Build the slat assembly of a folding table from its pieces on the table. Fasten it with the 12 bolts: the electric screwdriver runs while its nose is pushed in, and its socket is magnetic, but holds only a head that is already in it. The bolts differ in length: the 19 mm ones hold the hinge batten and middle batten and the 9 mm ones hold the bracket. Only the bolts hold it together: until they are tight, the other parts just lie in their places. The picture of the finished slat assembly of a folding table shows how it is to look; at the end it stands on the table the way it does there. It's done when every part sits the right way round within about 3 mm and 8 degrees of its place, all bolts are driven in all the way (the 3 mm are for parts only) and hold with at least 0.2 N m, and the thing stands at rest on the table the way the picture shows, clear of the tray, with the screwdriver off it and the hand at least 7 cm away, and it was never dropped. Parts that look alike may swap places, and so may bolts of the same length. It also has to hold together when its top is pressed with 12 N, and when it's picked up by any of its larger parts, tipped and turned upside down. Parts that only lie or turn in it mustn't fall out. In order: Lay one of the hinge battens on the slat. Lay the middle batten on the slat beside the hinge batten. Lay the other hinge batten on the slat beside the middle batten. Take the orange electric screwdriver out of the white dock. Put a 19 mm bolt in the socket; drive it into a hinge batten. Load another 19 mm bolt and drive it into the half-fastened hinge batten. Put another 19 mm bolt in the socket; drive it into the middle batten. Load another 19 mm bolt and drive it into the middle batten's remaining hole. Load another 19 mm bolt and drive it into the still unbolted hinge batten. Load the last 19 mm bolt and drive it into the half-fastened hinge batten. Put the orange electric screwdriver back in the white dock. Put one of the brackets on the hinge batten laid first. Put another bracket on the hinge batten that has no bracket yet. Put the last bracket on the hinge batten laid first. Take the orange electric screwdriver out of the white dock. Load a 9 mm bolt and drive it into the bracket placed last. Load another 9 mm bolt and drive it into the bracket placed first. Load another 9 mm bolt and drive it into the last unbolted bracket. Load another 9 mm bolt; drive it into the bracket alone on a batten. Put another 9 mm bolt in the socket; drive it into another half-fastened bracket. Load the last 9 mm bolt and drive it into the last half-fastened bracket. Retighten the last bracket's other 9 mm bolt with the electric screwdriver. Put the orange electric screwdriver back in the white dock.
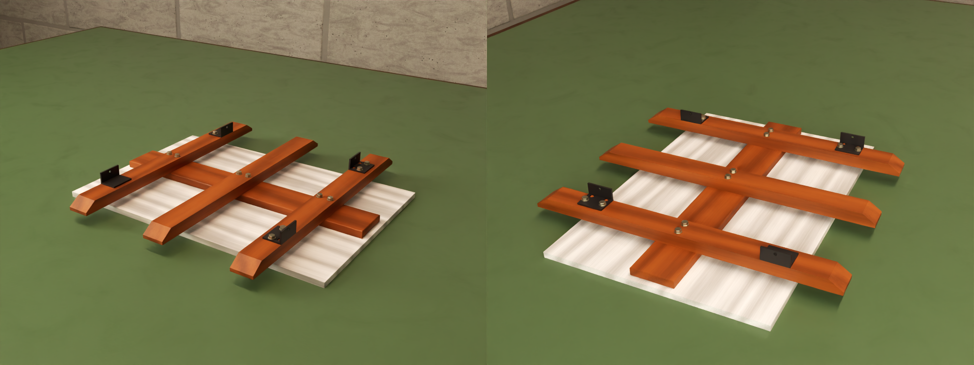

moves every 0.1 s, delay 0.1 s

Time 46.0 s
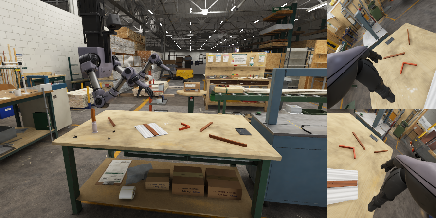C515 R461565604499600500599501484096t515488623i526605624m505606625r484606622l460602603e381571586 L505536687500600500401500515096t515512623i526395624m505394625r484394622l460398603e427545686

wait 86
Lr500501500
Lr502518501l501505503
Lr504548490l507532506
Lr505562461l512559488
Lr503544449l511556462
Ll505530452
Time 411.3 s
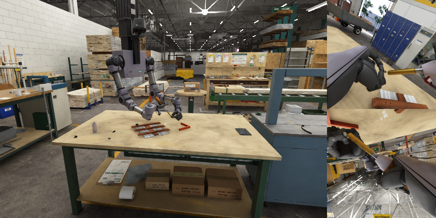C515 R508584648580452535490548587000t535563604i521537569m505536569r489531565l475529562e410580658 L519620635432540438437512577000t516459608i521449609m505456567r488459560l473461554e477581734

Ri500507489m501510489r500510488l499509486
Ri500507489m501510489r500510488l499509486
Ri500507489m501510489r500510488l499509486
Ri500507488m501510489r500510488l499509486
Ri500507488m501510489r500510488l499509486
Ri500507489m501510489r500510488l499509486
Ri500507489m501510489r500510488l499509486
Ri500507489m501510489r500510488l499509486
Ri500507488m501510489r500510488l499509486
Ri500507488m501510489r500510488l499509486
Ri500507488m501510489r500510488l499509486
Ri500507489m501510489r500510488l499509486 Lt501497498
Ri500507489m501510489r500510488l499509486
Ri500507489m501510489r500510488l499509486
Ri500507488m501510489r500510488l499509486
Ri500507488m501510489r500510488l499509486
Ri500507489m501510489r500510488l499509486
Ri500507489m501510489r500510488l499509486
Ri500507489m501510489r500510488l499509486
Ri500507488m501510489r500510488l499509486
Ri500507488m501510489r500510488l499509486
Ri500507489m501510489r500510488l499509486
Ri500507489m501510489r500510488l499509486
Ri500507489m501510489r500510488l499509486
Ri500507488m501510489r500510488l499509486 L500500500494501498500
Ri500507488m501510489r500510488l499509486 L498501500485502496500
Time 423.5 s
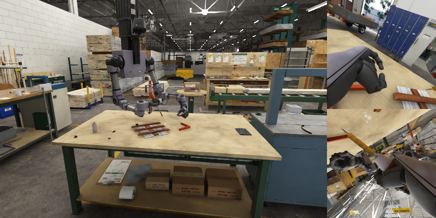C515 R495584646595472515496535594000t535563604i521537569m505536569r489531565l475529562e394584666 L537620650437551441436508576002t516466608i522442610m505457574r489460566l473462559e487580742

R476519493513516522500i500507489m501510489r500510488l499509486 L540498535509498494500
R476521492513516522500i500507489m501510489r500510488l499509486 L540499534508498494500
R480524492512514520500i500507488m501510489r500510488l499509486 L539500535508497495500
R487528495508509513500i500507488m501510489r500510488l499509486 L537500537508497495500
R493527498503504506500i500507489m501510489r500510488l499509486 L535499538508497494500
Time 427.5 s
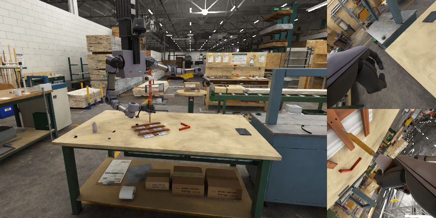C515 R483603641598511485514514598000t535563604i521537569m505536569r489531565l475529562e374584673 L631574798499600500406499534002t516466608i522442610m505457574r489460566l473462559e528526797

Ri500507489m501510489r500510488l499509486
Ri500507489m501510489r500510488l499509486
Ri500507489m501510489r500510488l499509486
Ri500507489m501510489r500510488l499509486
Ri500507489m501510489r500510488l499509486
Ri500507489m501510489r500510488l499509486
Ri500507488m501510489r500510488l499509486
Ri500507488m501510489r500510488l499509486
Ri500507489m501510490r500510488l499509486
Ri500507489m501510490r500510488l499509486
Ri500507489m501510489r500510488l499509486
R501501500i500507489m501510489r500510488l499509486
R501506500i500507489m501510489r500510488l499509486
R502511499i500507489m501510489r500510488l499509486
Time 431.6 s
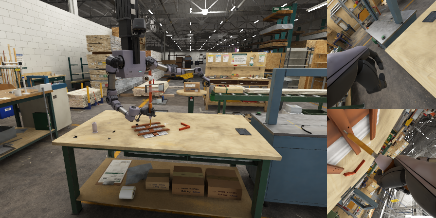C515 R484611641598511485514514598000t535563604i521537569m505536569r489531565l475529562e376584673 L631574798499600500406499534002t516466608i522442610m505457574r489460566l473462559e528526797

R500503500i500507489m501510489r500510488l499509486
R500502500i500507489m501510489r500510488l499509486
R500501500i500507489m501510489r500510488l499509486
R500501499i500507489m501510489r500510488l499509486
R500501499i500507489m501510489r500510488l499509486
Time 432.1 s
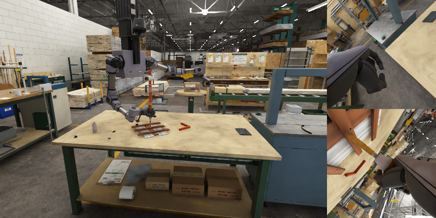C515 R484613641598511485514514598000t535563604i521537569m505536569r489531565l475529562e376584673 L631574798499600500406499534002t516466608i522442610m505457574r489460566l473462559e528526797

R500501499i500507489m501510489r500510488l499509486
Ri500507489m501510489r500510488l499509486
R500499500i500507489m501510489r500510488l499509486
R500499500i500507489m501510489r500510488l499509486
Ri500507488m501510489r500510488l499509486
Ri500507488m501510489r500510488l499509486
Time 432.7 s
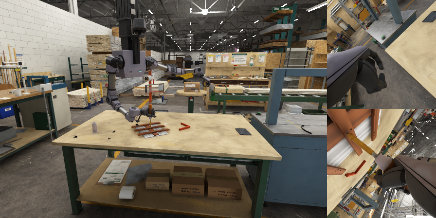C515 R484613641598511485514514598000t535563604i521537569m505536569r489531565l475529562e376584673 L631574798499600500406499534002t516466608i522442610m505457574r489460566l473462559e528526797

Ri500507489m501510489r500510488l499509486
Ri500507489m501510489r500510488l499509486
Ri500507489m501510489r500510488l499509486
Ri500507489m501510489r500510488l499509486
Ri500507489m501510489r500510488l499509486
Ri500507489m501510489r500510488l499509486
Ri500507489m501510489r500510488l499509486
Ri500507489m501510489r500510488l499509486
Ri500507489m501510489r500510488l499509486
Ri500507489m501510489r500510488l499509486
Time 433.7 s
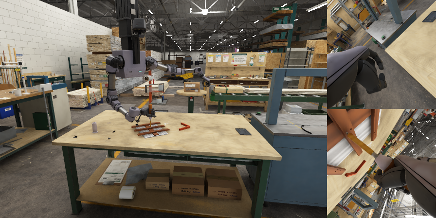C515 R484613641598511485514514598000t535563604i521537569m505536569r489531565l475529562e376584673 L631574798499600500406499534002t516466608i522442610m505457574r489460566l473462559e528526797

Ri500507488m501510489r500510488l499509486
Ri500507488m501510489r500510488l499509486
Ri500507489m501510489r500510488l499509486
Ri500507489m501510490r500510488l499509486
Ri500507489m501510490r500510488l499509486
Ri500507489m501510489r500510488l499509486
Ri500507489m501510489r500510488l499509486
R500500499i500507488m501510489r500510488l499509486
R500502499i500507488m501510489r500510488l499509486
R500504500i500507489m501510489r500510488l499509486
R500506500i500507489m501510489r500510488l499509486
Ri500507489m501510489r500510488l499509486
R499503500499500500500i500507489m501510489r500510488l499509486
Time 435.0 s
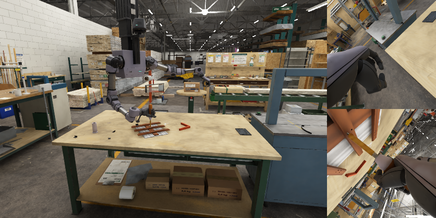C515 R484614640598511485514513598000t535563604i521537569m505536569r489531565l475529562e377584673 L631574798499600500406499534002t516466608i522442610m505457574r489460566l473462559e528526797

R499503500i500507489m501510489r500510488l499509486
Ri500507489m501510489r500510488l499509486
R499504500i500507488m501510489r500510488l499509486
Ri500507488m501510489r500510488l499509486
Ri500507488m501510489r500510488l499509486
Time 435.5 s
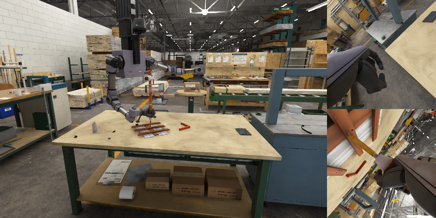C515 R484614640598512484514513598000t535563604i521537569m505536569r489531565l475529562e377584673 L631574798499600500406499534002t516466608i522442610m505457574r489460566l473462559e528526797

Ri500507489m501510489r500510488l499509486
R499504500i500507489m501510489r500510488l499509486
Ri500507488m501510489r500510488l499509486
Ri500507488m501510489r500510488l499509486
Ri500507488m501510489r500510488l499509486
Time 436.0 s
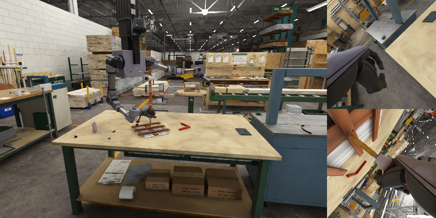C515 R484614640598512484514513598000t535563604i521537569m505536569r489531565l475529562e377584673 L631574798499600500406499534002t516466608i522442610m505457574r489460566l473462559e528526797

R499504501i500507488m501510489r500510488l499509486
Ri500507489m501510489r500510488l499509486
Ri500507489m501510489r500510488l499509486
Ri500507488m501510489r500510488l499509486
R499504500i500507488m501510489r500510488l499509486
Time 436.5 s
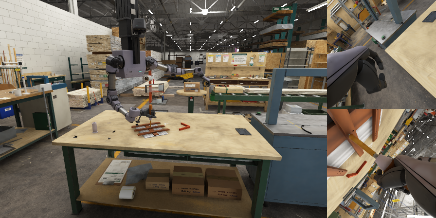C515 R484614640598512484514513598000t535563604i521537569m505536569r489531565l475529562e377584673 L631574798499600500406499534002t516466608i522442610m505457574r489460566l473462559e528526797

Ri500507488m501510489r500510488l499509486
Ri500507489m501510489r500510488l499509486
Ri500507489m501510489r500510488l499509486
R499504500i500507488m501510489r500510488l499509486
Ri500507488m501510489r500510488l499509486
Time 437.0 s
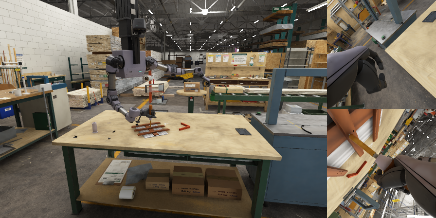C515 R484615640598512484514513598000t535563604i521537569m505536569r489531565l475529562e377584673 L631574798499600500406499534002t516466608i522442610m505457574r489460566l473462559e528526797

Ri500507488m501510490r500510488l499509486
Ri500507488m501510490r500510488l499509486
Ri500507488m501510489r500510488l499509486
R499504500i500507488m501510489r500510488l499509486
Ri500507488m501510489r500510488l499509486
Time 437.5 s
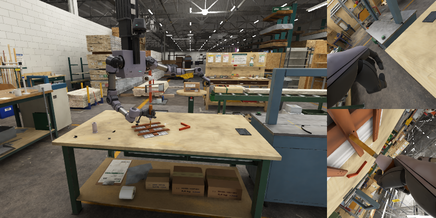C515 R484615640598513484514513598000t535563604i521537569m505536569r489531565l475529562e377584673 L631574798499600500406499534002t516466608i522442610m505457574r489460566l473462559e528526797

Ri500507489m501510489r500510488l499509486
Ri500507489m501510489r500510488l499509486
Ri500507488m501510489r500510488l499509486
R499504500i500507488m501510489r500510488l499509486
Ri500507488m501510489r500510488l499509486
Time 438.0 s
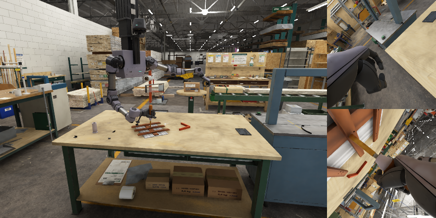C515 R484615640598513484514513598000t535563604i521537569m505536569r489531565l475529562e377584673 L631574798499600500406499534002t516466608i522442610m505457574r489460566l473462559e528526797

Ri500507488m501510489r500510488l499509486
Ri500507488m501510489r500510488l499509486
Ri500507488m501510489r500510488l499509486
Ri500507489m501510489r500510488l499509486
R499504500i500507489m501510489r500510488l499509486
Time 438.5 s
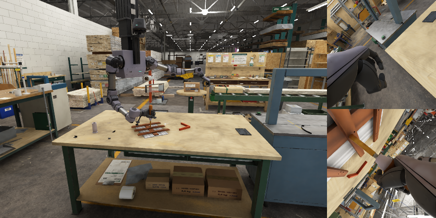C515 R484615640598513484514513598000t535563604i521537569m505536569r489531565l475529562e377584673 L631574798499600500406499534002t516466608i522442610m505457574r489460566l473462559e528526797

Ri500507488m501510489r500510488l499509486
Ri500507488m501510489r500510488l499509486
Ri500507488m501510490r500510488l499509486
Ri500507488m501510490r500510488l499509486
R499504500i500507488m501510489r500510488l499509486
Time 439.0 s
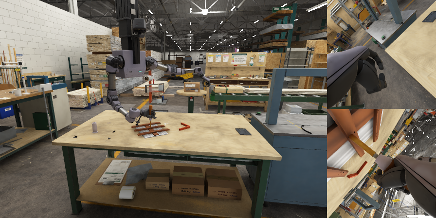C515 R484616640598513484514513598000t535563604i521537569m505536569r489531565l475529562e377584673 L631574798499600500406499534002t516466608i522442610m505457574r489460566l473462559e528526797

Ri500507488m501510489r500510488l499509486
Ri500507488m501510489r500510488l499509486
Ri500507488m501510489r500510488l499509486
R499504500i500507488m501510489r500509488l499509486
Ri500507488m501510489r500510488l499509486
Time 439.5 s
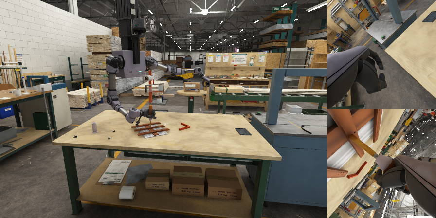C515 R484616640598513485514513598000t535563604i521537569m505536569r489531565l475529562e377584672 L631574798499600500406499534002t516466608i522442610m505457574r489460566l473462559e528526797

Ri500507488m501510489r500510488l499509486
Ri500507488m501510489r500510488l499509486
Ri500507488m501510489r500510488l499509486
Ri500507488m501510489r500510488l499509486
Ri500507488m501510489r500510488l499509486
Ri500507488m501510489r500510488l499509486
Ri500507488m501510489r500510488l499509486
Ri500507488m501510489r500510488l499509486
Ri500507488m501510489r500510488l499509486
Ri500507488m501510489r500510488l499509486
R498503501498500498500i500507488m501510489r500510488l499509486
R496499503496500497500i500507488m501510489r500510488l499509486
R494496506492499494500i500507488m501510489r500510488l499509486
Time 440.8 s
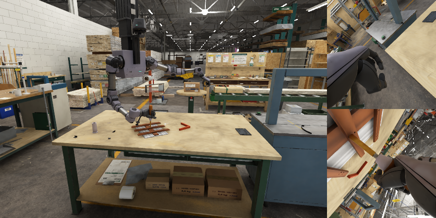C515 R484616640598513484514513598000t535563604i521537569m505536569r489531565l475529562e377584673 L631574798499600500406499534002t516466608i522442610m505457574r489460566l473462559e528526797

R491496511488499492500i500507488m501510489r500510488l499509486
R489497515484499490500i500507488m501510489r500510488l499509486
R487498518482500488500i500507488m501510489r500510488l499509486
R486499518482500488500i500507488m501510489r500510488l499509486
R487500518482499489500i500507488m501510489r500510488l499509486
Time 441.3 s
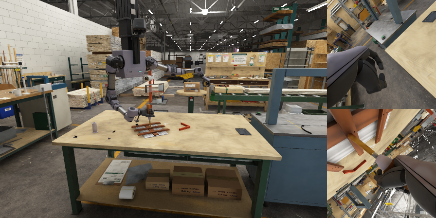C515 R480613646599496484517530594000t535563604i521537569m505536569r489531565l475529562e372583680 L631574798499600500406499534002t516466608i522442610m505457574r489460566l473462559e528526797

R490501516483499490500i500507488m501510489r500510488l499509486
R492502512487500492500i500507488m501510489r500510488l499509486
R495501508491500494500i500507488m501510489r500510488l499509486
R498500504495500497500i500507488m501510489r500510488l499509486
R499497502i500507488m501510489r500510488l499509486
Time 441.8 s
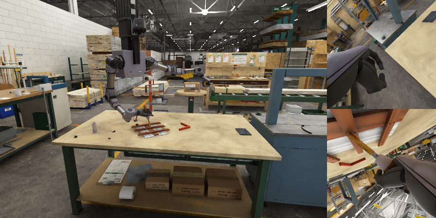C515 R475612654596477487523547585000t535563604i521537569m505536569r489531565l475529562e368581689 L631574798499600500406499534002t516466608i522442610m505457574r489460566l473462559e528526797

R499493502i500507489m501510489r500510488l499509486
R498492503i500507489m501510489r500510488l499509486
Ri500507488m501510489r500510488l499509486
Ri500507488m501510489r500510488l499509486
R501499500i500507488m501510489r500510488l499509486
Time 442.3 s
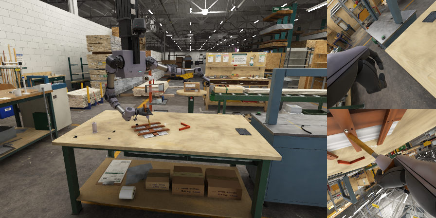C515 R474610655596476487524549584000t535563604i521537569m505536569r489531565l475530562e367580691 L631574798499600500406499534002t516466608i522442610m505457574r489460566l473462559e528526797

Ri500507489m501510489r500510488l499509486
Ri500507489m501510489r500510488l499509486
Ri500507489m501510489r500510488l499509486
Ri500507488m501510489r500510488l499509486
Ri500507488m501510489r500510488l499509486
Ri500507489m501510489r500510488l499509486
Ri500507489m501510489r500510488l499509486
Ri500507489m501510489r500510488l499509486
Ri500507488m501510489r500510488l499509486
Ri500507488m501510489r500510488l499509486
Ri500507489m501510489r500510488l499509486
Ri500507489m501510489r500510488l499509486
Ri500507489m501510489r500510488l499509485
Ri500507488m501510489r500510488l499509485
Ri500507488m501510489r500510489l499509485
Ri500507489m501510489r500510489l499509486
Ri500507489m501510489r500510489l499509486
Ri500507489m501510489r500510488l499509486
Ri500507489m501510489r500510488l499509486
Ri500507489m501510489r500510488l499509486
Ri500507489m501510489r500510488l499509486
Ri500507489m501510489r500510488l499509486
Ri500507489m501510489r500510488l499509486
Ri500507489m501510489r500510488l499509486
Ri500507489m501510489r500510488l499509486
Ri500507489m501510489r500510488l499509486
Ri500507489m501510489r500510488l499509486
Ri500507489m501510489r500510488l499509486
Ri500507489m501510489r500510488l499509486
Ri500507488m501510489r500510488l499509486
Ri500507488m501510489r500510488l499509486
Ri500507489m501510489r500510489l499509486
Ri500507489m501510489r500510489l499509486
Ri500507489m501510489r500510488l499509486
Ri500507489m501510489r500510488l499509486
Ri500507489m501510489r500510488l499509486
Ri500507489m501510489r500510488l499509486
Ri500507489m501510489r500510488l499509486
R500495500i500507489m501510489r500510488l499509486
R501482499i500507489m501510490r500510488l499509486
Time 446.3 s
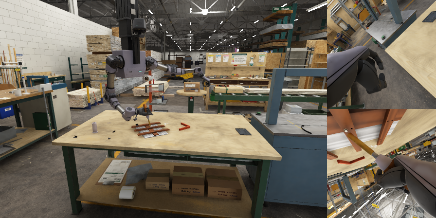C515 R474610655596475487524549584000t535563604i521537569m505536569r489531565l475529562e367580691 L631574798499600500406499534002t516466608i522442610m505457574r489460566l473462559e528526797

R503467497499499500500i500507489m501510490r500510488l499509486
R510456493496496497500i500507489m501510489r500510488l499509486
R516451490494494494500i500507488m501510489r500510488l499509486
R521449488493493492500i500507489m501510489r500510488l499509486
R522451489492493492500i500507489m501510489r500510489l499509486
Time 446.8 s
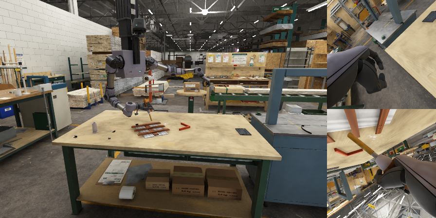C515 R478593654595471493522552583000t535563604i521537569m505536569r489531564l475529562e368581689 L631574798499600500406499534002t516466608i522442610m505457574r489460566l473462559e528526797

R522453490492492492500i500507489m501510489r500510489l499509486
R521454490492492492500i500507489m501510489r500510489l499509486
R521451488492492492500i500507489m501510489r500510488l499509486
R521449486492492492500i500507489m501510490r500510488l499509486
R521448486492492492500i500507489m501510490r500510488l499509486
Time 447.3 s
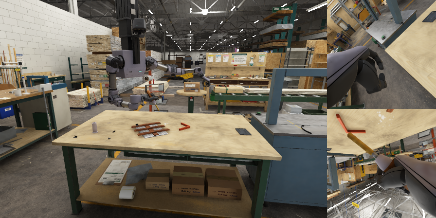C515 R488569649590457510520560578000t535563604i521537569m505536569r489531565l475529562e381584677 L631574798499600500406499534002t516466608i522442610m505457574r489460566l473462559e528526797

R522449488492493492500i500507489m501510490r500510489l499509486
R522449489491493492500i500507489m501510489r500510489l499509486
R522450489491492492500i500507489m501510489r500510488l499509486
R523449487491492491500i500507489m501510489r500510488l499509486
R524451486492493492500i500507489m501510489r500510488l499509486
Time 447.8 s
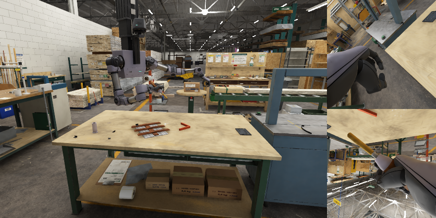C515 R499542644580447529519568571000t535563604i521537569m505536569r489531565l475529562e401583659 L631574798499600500406499534002t516466608i522442610m505457574r489460566l473462559e528526797

R524450486492493492500i500507489m501510489r500510489l499509486
R525449487492493492500i500507489m501510489r500510489l499509486
R524450488492493492500i500507489m501510490r500510489l499509486
R524450490492493492500i500507489m501510490r500510489l499509486
R524452490491493492500i500507489m501510490r500510488l499509486
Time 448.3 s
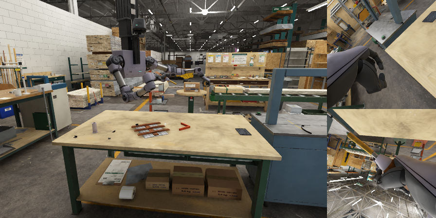C515 R511517638566441547522574564000t535563604i521537569m505536569r489531565l475529562e424571642 L631574798499600500406499534002t516466608i522442610m505457574r489460566l473462559e528526797

R523454490492493493500i500507489m501510489r500510488l499509486
R519457490493494494500i500507489m501510489r500510488l499509486
R513466491495496495500i500507489m501510489r500510489l499509486
R506481495i500507489m501510489r500510489l499509486
R502494498499500500500i500507489m501510489r500510489l499509486
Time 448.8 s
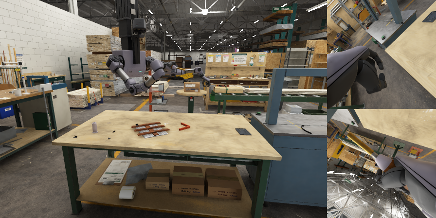C515 R520495633552440561525579557000t535563604i521537569m505536568r489531564l475529561e440552630 L631574798499600500406499534002t516466608i522442610m505457574r489460566l473462559e528526797

Ri500507489m501510490r500510489l499509486
Ri500507489m501510490r500510489l499509486
R500499500499500500500i500507489m501510490r500510489l499509486
Ri500507489m501510489r500510488l499509486 B501500499
Ri500507489m501510489r500510488l499509486 B505502492
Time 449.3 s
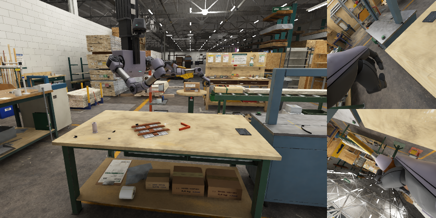C515 R520494633551440562525579556000t535563604i521537569m505536569r489531565l475529562e441551629 L631574798499600500406499534002t516466608i522442610m505457574r489460566l473462559e528526797

Ri500507489m501510489r500510488l499509486 B514505480
Ri500507489m501510489r500510489l499509486 B524508465
Ri500507489m501510489r500510489l499509486 B533511452
Ri500507489m501510489r500510489l499509486 B540513441
Ri500507489m501510490r500510489l499509486 B547514431
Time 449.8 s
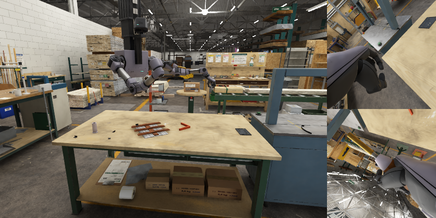C515 R521493620556440557530579554000t535563604i521537569m505536568r489531564l475529562e441551624 L645574776499600500409499542002t516466608i522442610m505457574r489460566l473462559e543526783

Ri500507489m501510490r500510489l499509486 B552515424
Ri500507489m501510490r500510488l499509486 B554515422
Ri500507489m501510489r500510488l499509486 B555516421
Ri500507489m501510489r500510488l499509486 B553516423
Ri500507489m501510489r500510489l499509486 B549515428
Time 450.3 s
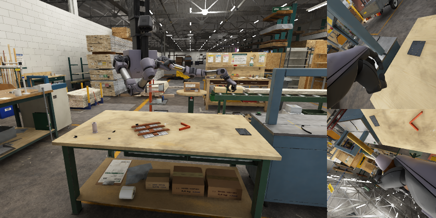C515 R515494583569440540543579544000t535563604i521537569m505536569r489531564l475529562e439551607 L676574699499600500424499565002t516466608i522442610m505457574r489460566l473462559e580526733

Ri500507489m501510489r500510489l499509486 B546513433
Ri500507489m501510489r500510489l499509486 B539511443
Ri500507489m501510489r500510489l499509486 B531510454
Ri500507489m501510490r500510489l499509486 B521507468
Ri500507489m501510490r500510488l499509486 B510502483
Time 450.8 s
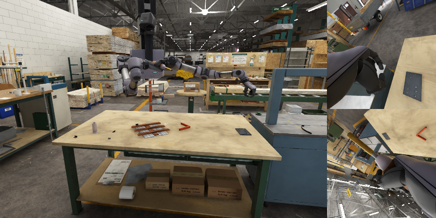C515 R503493553577440524551579533000t535563604i521537569m505536568r489531565l475529561e434551593 L686574631499600500440499580002t516466608i522442610m505457574r489460566l473462559e599526686

Ri500507489m501510489r500510488l499509486
Ri500507489m501510489r500510488l499509486
Ri500507489m501510489r500510489l499509486
Ri500507489m501510489r500510489l499509486
Ri500507489m501510489r500510489l499509486
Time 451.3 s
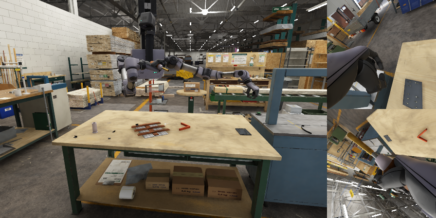C515 R500494550577440522552579532000t535563604i521537569m505536568r489531564l475529561e433551592 L685574623499600500442499582002t516466608i522442610m505457574r489460566l473462559e600526680

Ri500507489m501510489r500510489l499509486
Ri500507489m501510490r500510488l499509486
Ri500507489m501510490r500510488l499509486
Ri500507489m501510490r500510489l499509486
Ri500507489m501510489r500510489l499509486
Ri500507489m501510489r500510489l499509486
R500500500i500507489m501510489r500510488l499509486 L500501500
R500504500i500507489m501510489r500510488l499509486 L500504500
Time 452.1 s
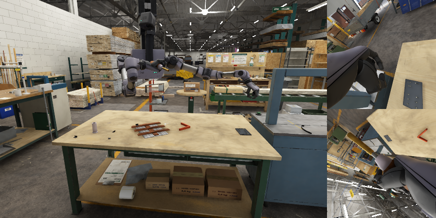C515 R500494550577440522552579532000t535563604i521537569m505536569r489531565l475529561e433551592 L685574623499600500442499582002t516466608i522442610m505457574r489460566l473462559e601526680

R500509500i500507489m501510489r500510488l499509486e500510500 L500509500e500510500
R500514500i500507489m501510489r500510489l499509486e500516499 L500515500e500516500
R500518500i500507489m501510489r500510489l499509486e501521498 L500520500e500522501
R500521500i500507489m501510490r500510489l499509486e500523499 L500522500e500523500
R501527499i500507489m501510490r500510489l499509486e500528500 L500527499e500528500
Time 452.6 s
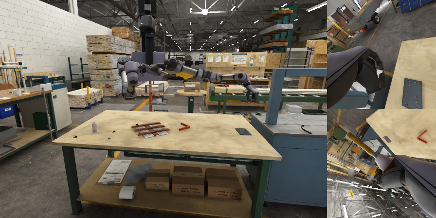C515 R500500550577440522552579532000t535563604i521537569m505536568r489531564l475529561e433557592 L685581623499600500442499582002t516466608i522442610m505457574r489460566l473462559e600532680

R501530500i500507489m501510489r500510489l499509486e500531499 L500531500e500531500
R501534500i500507489m501510489r500510488l499509486e500535499 L500535500e500536500
R500535500i500507489m501510489r500510488l499509486e501539497 L500536500e501540501
R500537500i500507489m501510489r500510488l499509486e501543495 L501538500e502544502
R500538500i500507489m501510489r500510489l499509486e501546493 L501539499e502548502
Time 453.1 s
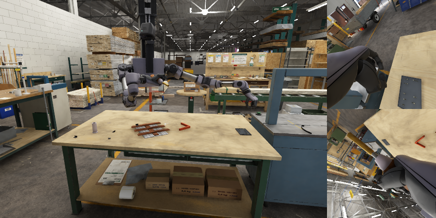C515 R500518550577440521553579532000t535563604i521537569m505536568r489531564l475529561e433571594 L685598623500600500442500582002t516466608i522442610m505457574r489460566l473462559e600546679

R500539500i500507489m501510490r500510489l499509486e502550491 L501539499e503552503
R500539499i500507489m501510490r500510489l499509486e503553488 L501539499e504556504
R501537499i500507489m501510489r500510489l499509486e504555486 L501537500e506558506
R501535499i500507489m501510489r500510488l499509486e505556483 L501536499e507560506
R501533500i500507489m501510489r500510488l499509486e505557481 L502534499e507561506
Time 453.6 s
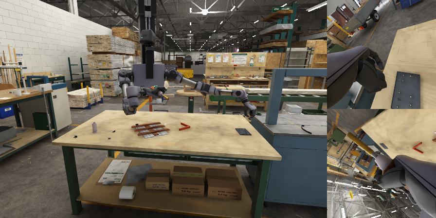C515 R500538550577440521553579532000t535563604i521537569m505536569r489531565l475529561e432587596 L685618623501600500442501581002t516466608i522442610m505457574r489460566l473462559e599561678

R500529500i500507489m501510489r500510489l499509486e505556479 L503529500e508560507
R500525499i500507489m501510489r500510489l499509486e506555478 L503525500e509558508
R501521499i500507489m501510490r500510489l499509486e506552477 L503522500e509556508
R501516499i500507489m501510490r500510489l499509486e507547477 L502517499e510551508
R501511500i500507489m501510489r500510488l499509486e506542478 L503512499e509546507
